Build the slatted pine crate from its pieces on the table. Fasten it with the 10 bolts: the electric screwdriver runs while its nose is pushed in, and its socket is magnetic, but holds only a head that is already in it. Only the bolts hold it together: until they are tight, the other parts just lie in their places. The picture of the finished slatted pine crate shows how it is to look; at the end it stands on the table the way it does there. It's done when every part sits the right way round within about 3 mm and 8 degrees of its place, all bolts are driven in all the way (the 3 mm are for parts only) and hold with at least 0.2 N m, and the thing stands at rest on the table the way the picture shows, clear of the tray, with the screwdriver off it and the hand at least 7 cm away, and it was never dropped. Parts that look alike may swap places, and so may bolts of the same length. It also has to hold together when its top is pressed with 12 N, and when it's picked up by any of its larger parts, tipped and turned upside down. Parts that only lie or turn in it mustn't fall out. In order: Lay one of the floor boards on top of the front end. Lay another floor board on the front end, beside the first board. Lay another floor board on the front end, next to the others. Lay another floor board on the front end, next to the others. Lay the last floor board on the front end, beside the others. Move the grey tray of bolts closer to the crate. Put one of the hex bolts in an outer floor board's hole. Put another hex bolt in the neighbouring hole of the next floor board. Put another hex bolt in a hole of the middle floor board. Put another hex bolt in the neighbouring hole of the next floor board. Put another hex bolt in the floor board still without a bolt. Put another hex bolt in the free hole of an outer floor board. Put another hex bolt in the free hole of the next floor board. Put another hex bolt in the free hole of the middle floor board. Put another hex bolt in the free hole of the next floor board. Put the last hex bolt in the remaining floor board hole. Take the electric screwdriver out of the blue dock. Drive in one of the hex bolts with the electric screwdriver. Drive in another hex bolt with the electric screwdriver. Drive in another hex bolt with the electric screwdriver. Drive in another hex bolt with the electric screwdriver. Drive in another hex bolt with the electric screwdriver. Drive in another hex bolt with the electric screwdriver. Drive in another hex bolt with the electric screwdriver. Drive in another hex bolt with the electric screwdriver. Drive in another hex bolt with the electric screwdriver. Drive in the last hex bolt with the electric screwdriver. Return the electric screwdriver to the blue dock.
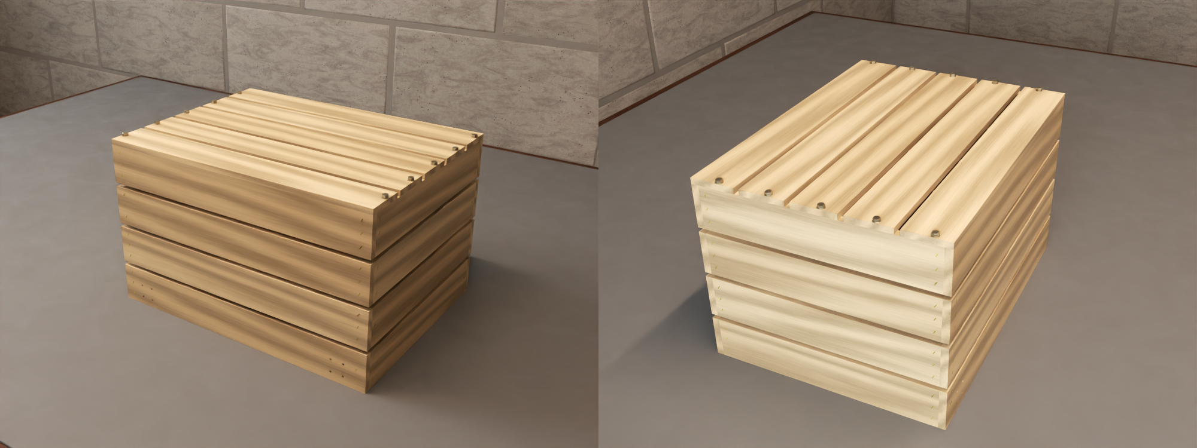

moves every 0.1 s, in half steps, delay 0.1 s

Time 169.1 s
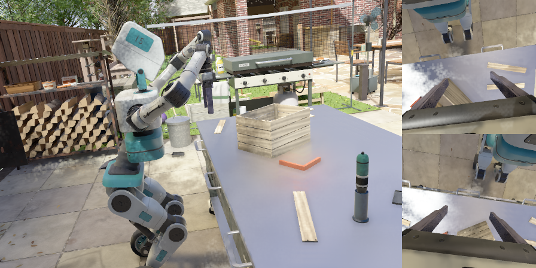C516 R494584634500600499488501599128e465551573 L499569717500600501489499599128e456537768

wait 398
R500502500 L500502500
Re501490494 Le502490510
hold
Re500484490 Le503482514
Re500480490 Le503480516
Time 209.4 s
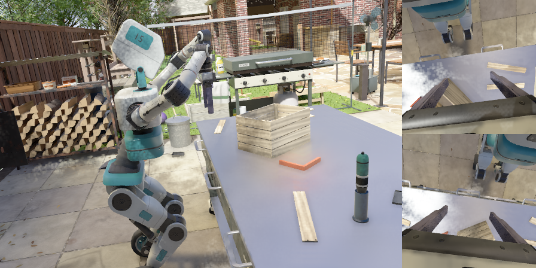C516 R494584634500600499488501599128e465550573 L499569717501600501489499599128e456535770

Re499476488 Le506476517
Re500480490 Le506478517
Re500478490 Le503478516
Re498476490 Le503476516
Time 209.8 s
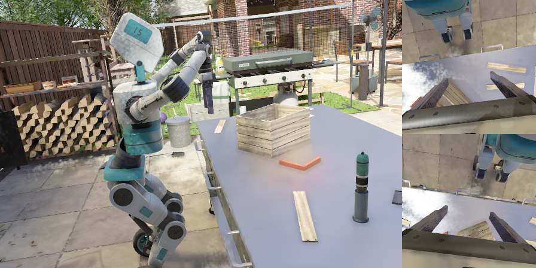C516 R494584634500600499488501599128e465545570 L499570717501600502489499599128e457530773

Re498476490 Le505476513
Re500476490 Le505476513
Re500478492 Le505476511
Re498478492 Le503478512
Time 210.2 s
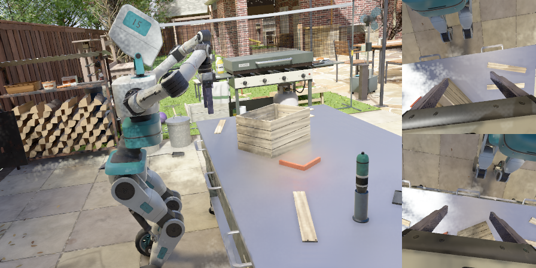C516 R494584634500600499489501599128e465540568 L499570717501600502489498599128e458525776

Re499478494 Le504480509
Le504482507
hold
R500498500e499488496 L500498500e501486506
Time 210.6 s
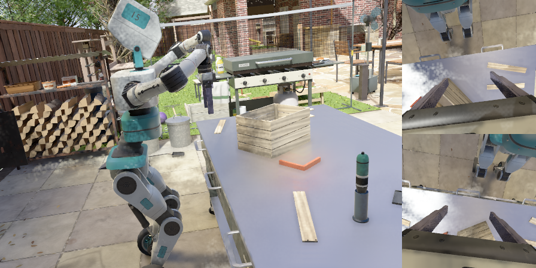C516 R494584634500600499489501599128e465535567 L499570717500600502489498599128e459520778

hold
hold
hold
hold
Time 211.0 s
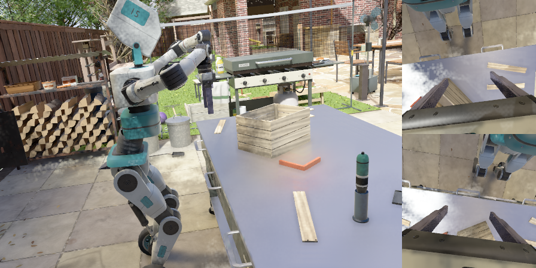C516 R494584634500600499488501599128e465533566 L499570717500600501489499599128e459518779

hold
hold
hold
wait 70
R508498492499502496500 L501504504498494500500
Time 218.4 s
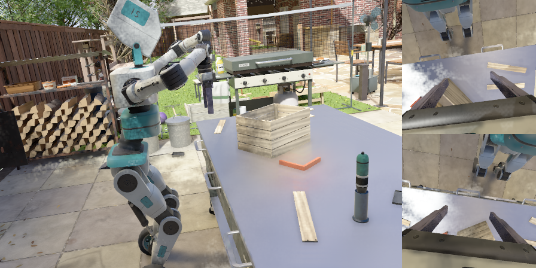C516 R494584634500600499488501599128e465533566 L499569717501600501489499599128e459518779

R522498479500504490500 L503510512497482503500
R541496462500506482500 L507518523493468506500
R556492447499508476500e466506469 L511522530492456508460
R566490436500508471500 L510526537490450510460
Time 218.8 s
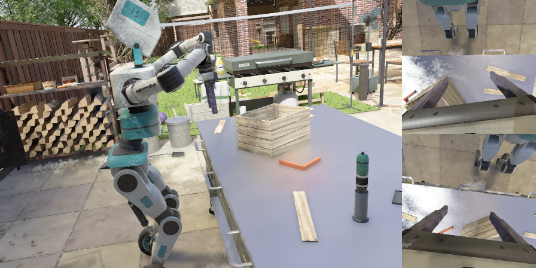C516 R502583626512599499493502600128e460535562 L500573722497600497467502594128e457521783

R569492433499510469500 L511530539490446512460
R571492433499510467500 L513530538490446512460
R570492435501510467500 L513530538493448514470e486516528
R561492441502510471500 L512526534495452513500
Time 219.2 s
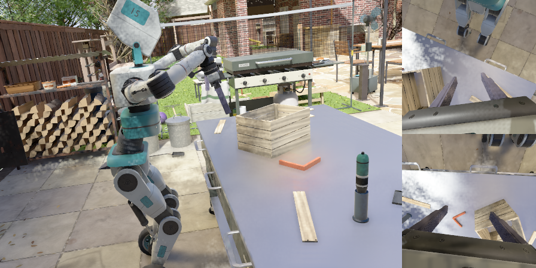C516 R518581611535594498501502600128e451539554 L503580730490599487431503573062e454526791

R553492451501508475500 L510522528494458512500
R541494462500506482500 L507518523496468509500
R529496473499504486500 L506512517497478507500
R516498482500502490500 L504506507499488504500
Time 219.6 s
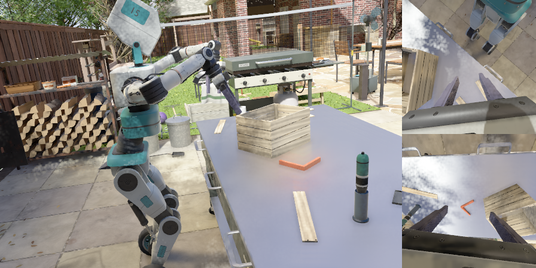C516 R527580602548588496506501600128e446542551 L505584736487597481415499553062e453529794

R507500492
L500500500
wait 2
L500500500
hold
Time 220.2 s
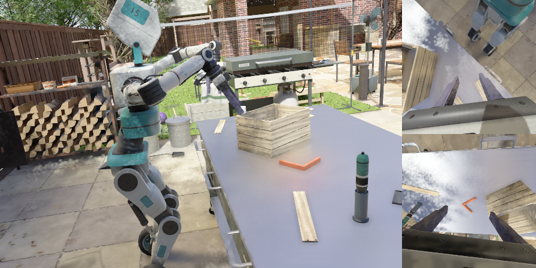C516 R528580601550587496506501600128e445543551 L505584736487597480414499551062e453529794

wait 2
B505500500
B518500500
B534500500
B546500500
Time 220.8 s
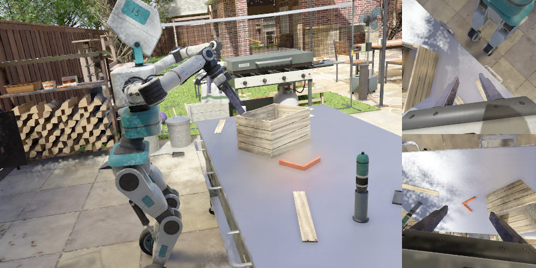C516 R530579602550586496506501600128e448543551 L507583736487597481414499551062e456529794

B550500500
B545500500
B534500500
B518500500
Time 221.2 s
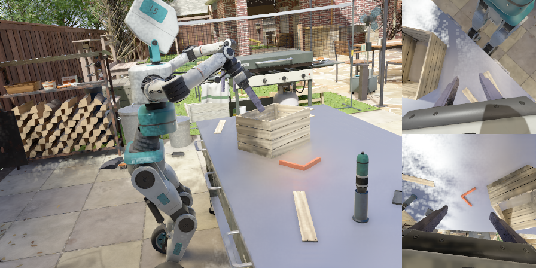C516 R554580604550587496506501600128e472543554 L531584739486597480414498551062e480529797

R498496500 L494498501 B504500505
R503496514500496500500 L488496511500496500500 B498500518
R517498537500492500500 L482498531500492500500 B498500535
R529500557500490500500 L479502546500488500500 B499500550
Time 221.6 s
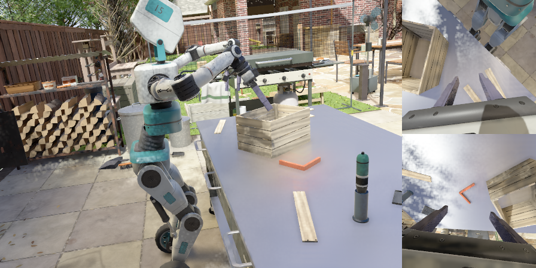C516 R558580609550587498503501600128e477542556 L531584742487597480412498548062e478529799

R528500563500488500500 L474502547500488500500 B500500560
R520500553500490500500 L471498537500490498500 B501500565
R510500535500492498500 L480498521500492500500 B501500563
R503500512 B500500556
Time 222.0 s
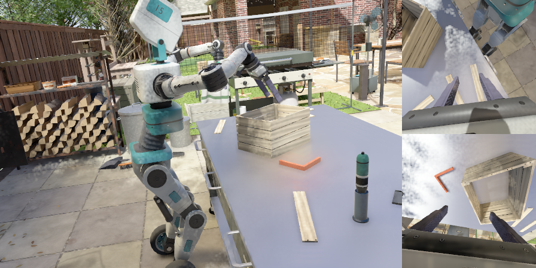C516 R574580651548587512474501597128e512540580 L509584772494597477402499521062e439531814

R497500486500502500500 L506500490500504502500 B500500545
R496498462500508500500 L522500479500508500500 B500500531
R493500442502510500500 L536500469500510500500e541486481 B500500514
R491500432502512500500 L541500464500512500500
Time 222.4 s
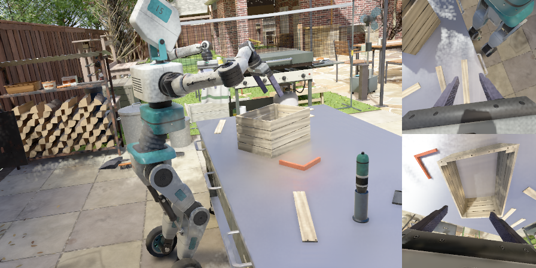C516 R576580667547587516465501594128e520540587 L500584780496597476401499511062e430531814

R492500438500512500500 L536498467502512500500
R494500462 L522500479
R497500484500502500500 L511502493500502500500
R499500494500502500500 L504500499
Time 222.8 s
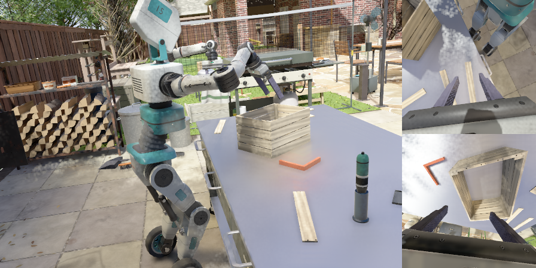C516 R575580655548587514472501596128e513543579 L507584773494597477402498518062e439528810

hold
hold
hold
hold
hold
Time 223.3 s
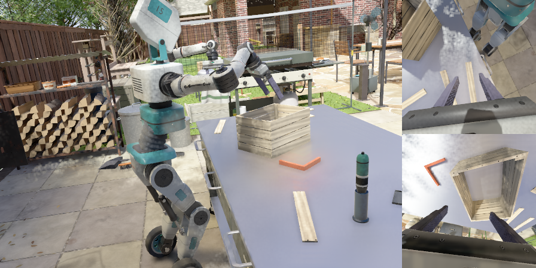C516 R575580654548587513472501596128e514543579 L507584773494597477402498518062e439528810

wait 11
L500506500
L502522500
L504544501
L507570505
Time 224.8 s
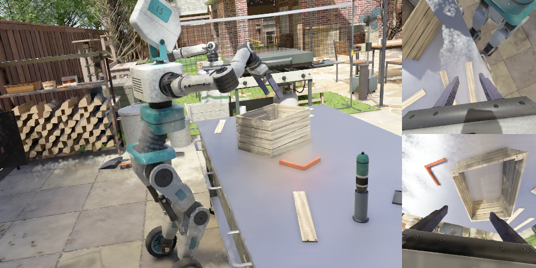C516 R574580654548587513472501596128e514543579 L508589773494597477402498518062e439531810

L510586506
L509594504
L509596504e509534504
L509598504
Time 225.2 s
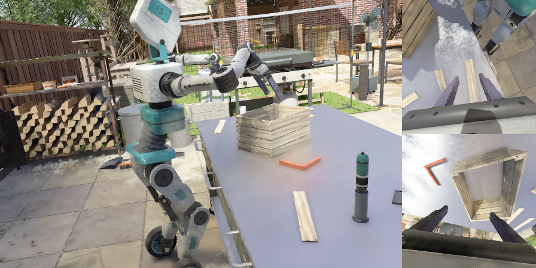C516 R575580654548587513472501596128e514543579 L510609774494597477402498518062e441539812

L509598504
L509596504
L507588505
L504576501
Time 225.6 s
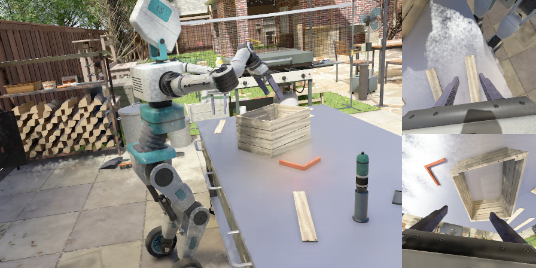C516 R575580654548587513472501596128e513543579 L511630775494597477402498519062e444549811

L502562502
L502544500
L502528500
L500514500
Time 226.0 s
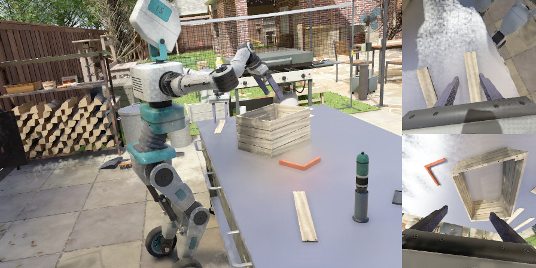C516 R575580654548587513472501596128e513543579 L512641775494597477402498519062e446554810

hold
hold
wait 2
L500500500500502500500
hold
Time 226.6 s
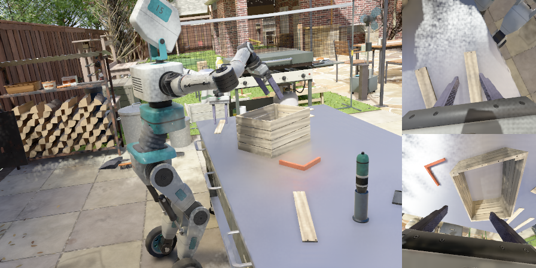C516 R575580654548587513472501596128e513543579 L512641775494597477402498518062e446554810

L500500500
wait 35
L497504503
L488514511e491498506
L483522516
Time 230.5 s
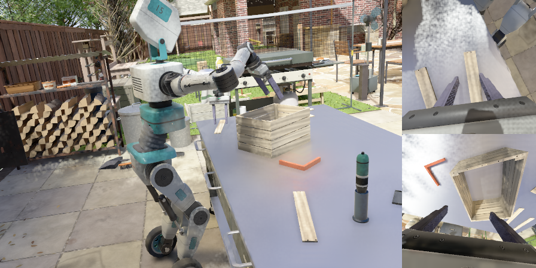C516 R575580654548587513472501596128e513543579 L511642775494597477402498519062e445554810

L489522513
L493522506
L496524501
L498520500
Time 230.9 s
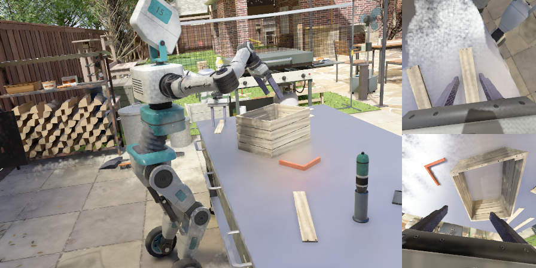C516 R574580654548587513472501596128e514544579 L509647778494597477402498519062e444555811

L500510500
hold
hold
L500500500500500500460
L500500500500500500460
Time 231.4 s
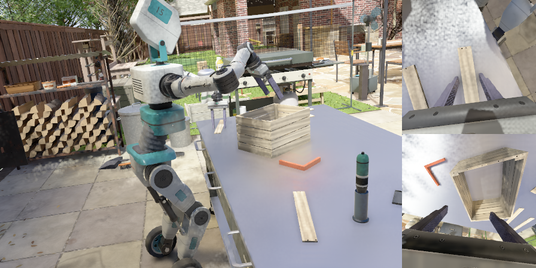C516 R575580654548587513472501596128e514544579 L509649778494597477402498519062e444557811

L500500500500500500460
L500500500500500500460
L500500500500500500490
L500500500500500500490
L500500500500500500490
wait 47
R500500500502502500500 L500496500
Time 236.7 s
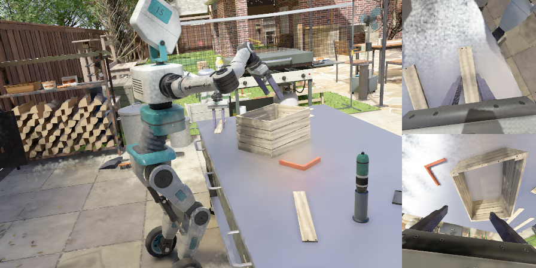C516 R575580654548587513472501596128e514544579 L509649778494597477402498519041e444557811

R497500507509508502500 L500480500
R495498515518516506500 L500462500
R494496526527528512500 L501450496496500499500
R493496534536536514500 L506442490491502496500
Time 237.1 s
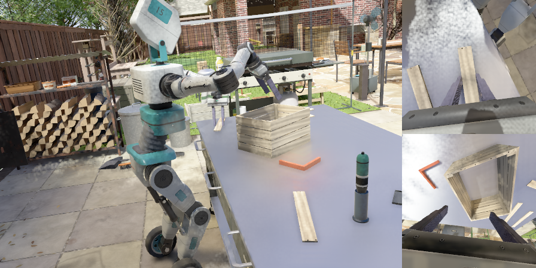C516 R574579657547587517482491598128e514545579 L509644778494597477402499519041e443555812

R492498537540540516500 L512430481481506490500
R492496537541540518460 L520418471472508484500
R492494537539540520460 L525414464465510481500
R492496537540540522460 L526414461463510480500
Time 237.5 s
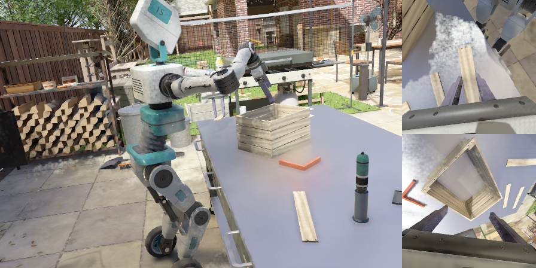C516 R572578666542585531519458589113e514545580 L513625772503591458404514524041e437552815

R490496537540540522460 L527416463460510476500e481504508
R490496537538540524470 L527416463462510476500
R492496537539538526500 L527416463462510476500
R492496537537538529500 L526420461461510474500
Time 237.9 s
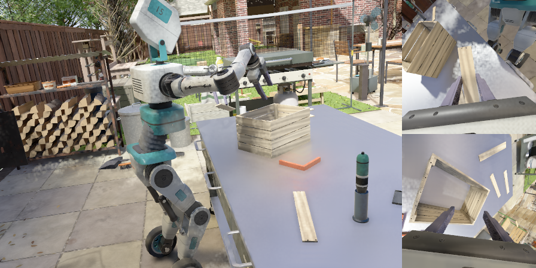C516 R570577673538582542548443567088e514545579 L518608764513576436410535524041e434553816

R491496535536538531500 L526422461461510474500
R490494537536536533500 L527422463463508473500
R492494537536536533500 L529422463463506471500
R491494535535534535500 L527424463463506471500
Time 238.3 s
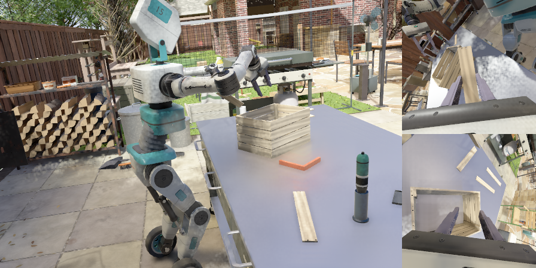C516 R568576682532577556580446528062e515547580 L525589755521547414423562514041e434560815

R489494535533534538500 L527428463463506471500e513526493
R489496535533534538500e500500502 L527430465465504471500
R490494537531532538500 L525430466465504471500
R490490537531532540500 L523432466465502471500
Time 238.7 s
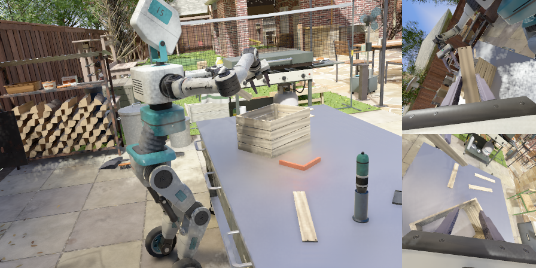C516 R567575689527571565594466498062e515548580 L530575748525521405437577500041e437564814

R492494537530530542500 L522444469468502474500
R491494535528528545500 L519452475475502479500
R491494535528528545500 L515464482482500484500
R491494535527528545500 L510476488487500489500
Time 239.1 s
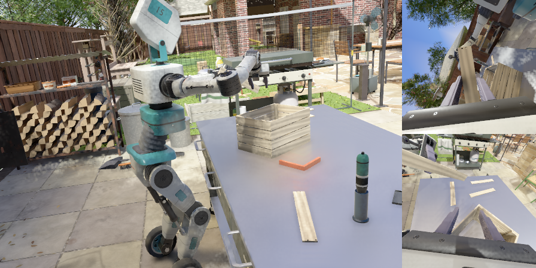C516 R564574697520562576595507469062e517548582 L535562742525494403453586482041e443572809

R489494535525526548500 L505488493493500495500
R489492535525524550500
R489492535525524550500
R489492535523522550500e508500508
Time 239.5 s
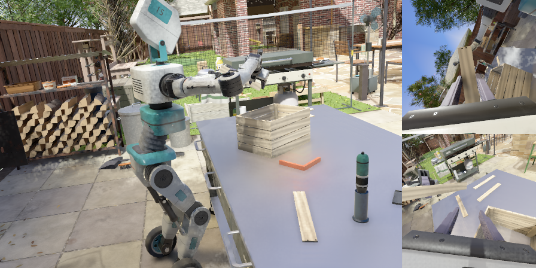C516 R562573704514554583580543458062e518549583 L535560741524490404455587479041e444574808

R489494535522520552500 L500500500
R489494533520520553500
R489496533520518553500
R491494535520516553500
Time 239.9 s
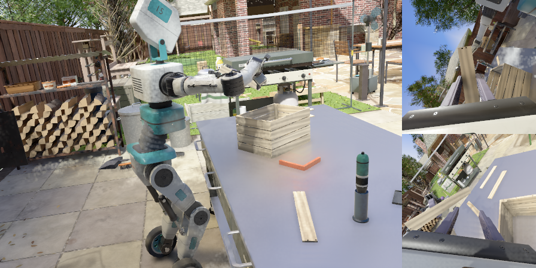C516 R560571713507543590543580458062e521551587 L535561741524490404455587480041e443573808

R491494533518514555500
R491492533517514556500
R489492533515512556500
R489492533515510556500
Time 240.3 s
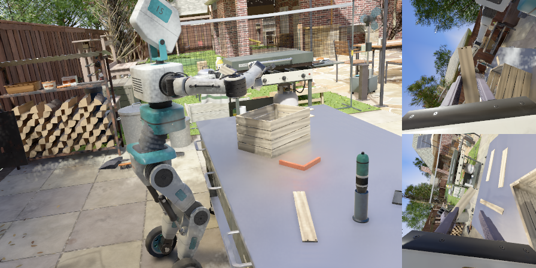C516 R558570720501534594506594466062e523552589 L535560741524490404455587480041e443573808

R490492539515508556500
R489496543512506555500e519508531
R492502555510506543500
R493506561506504527500
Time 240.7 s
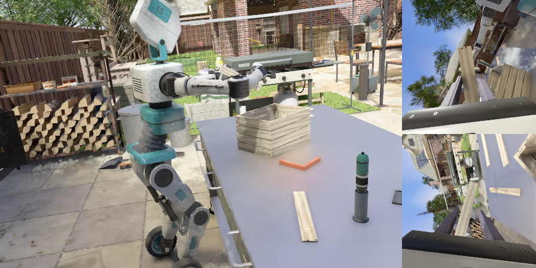C516 R555569729494523597464590476062e527555595 L535560741524490404454587480041e443573808

R493508553503502514500
R496508536
R498504517
R499500506
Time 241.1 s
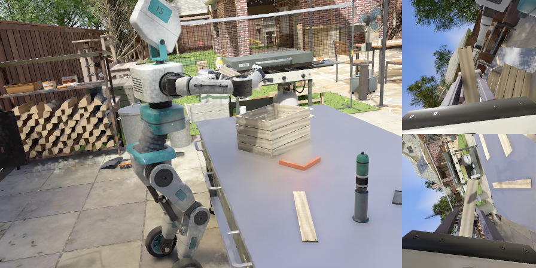C516 R554570739493521598456587479062e531556604 L535560741524490404455587480041e443573808

R500498500500500500500
hold
hold
R500500500
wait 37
R499502506
R498506519
